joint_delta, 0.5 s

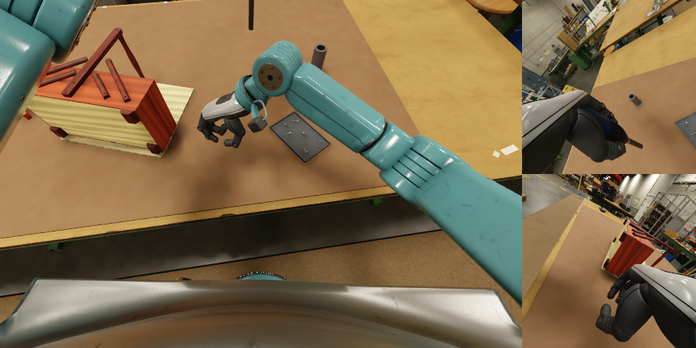R joints 62 6 -58 87 62 -73 -4, 460 98 844, -20 7 -98, 35 94 0, 5, tips 18 32 107, 18 61 108, 7 43 74. L joints 104 -2 -50 37 59 -82 -6, 681 25 1087, -2 6 -100, -78 62 6, 26, tips 15 -18 124, 23 -59 125, 7 -59 126. Torso joints 242. Base. Camera 158 2 1276, 46 1 -89, 2 -100 0

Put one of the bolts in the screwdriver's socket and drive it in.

R500501501499502501497501t500500500i500500500m500500500 L504495500489500503496485t500486498i498510496m498512493 B442551519
